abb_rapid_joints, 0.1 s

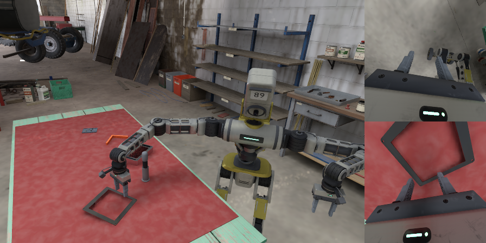R joints 94 72 -106 60 -83 81 11, 434 -581 81, -1 0 -100, -41 -91 0, 60. L joints 83 89 -80 132 -89 92 42, 299 340 131, 0 0 -100, 0 -100 0, 56. Torso joints 337. Base. Camera 1256 -15 894, -87 -27 -40, -31 95 3
T_ROB_R: MoveAbsJ [94.3,71.7,-105.9,59.7,-83.0,80.7,11.0], vmax, fine, tool0;
T_ROB_R: g_MoveTo 60.4;
T_ROB_L: MoveAbsJ [82.7,89.3,-80.5,131.8,-88.7,91.8,42.5], vmax, fine, tool0;
T_ROB_L: g_MoveTo 55.8;
Set_torso [337.0];
Set_base [0.0,0.0,0.0];

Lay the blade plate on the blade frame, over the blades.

T_ROB_R: MoveAbsJ [93.0,67.5,-107.4,60.4,-81.9,78.1,3.2], vmax, fine, tool0;
T_ROB_L: MoveAbsJ [82.0,89.3,-81.1,131.9,-89.7,90.7,42.4], vmax, fine, tool0;
Set_torso [343.6];
Set_base [0.0,-0.1,0.0];
